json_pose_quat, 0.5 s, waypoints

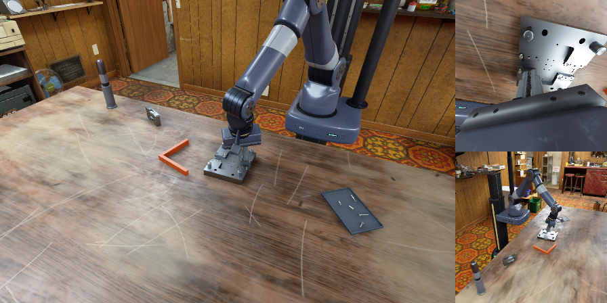R 483 -167 801, -26 -1 -97, 48 -87 -12, 6. Base. Camera 1113 52 1318, -74 -32 -60, -41 91 2
{"arm": {"position": [0.483, -0.167, 0.801], "rotation": [0.030, -0.958, -0.257, 0.128], "gripper": 0.006}, "base": [0.000, 0.000, 0.000]}

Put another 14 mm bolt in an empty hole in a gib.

{"arm": {"position": [0.481, -0.167, 0.797], "rotation": [0.032, -0.955, -0.256, 0.146], "gripper": 0.000}}
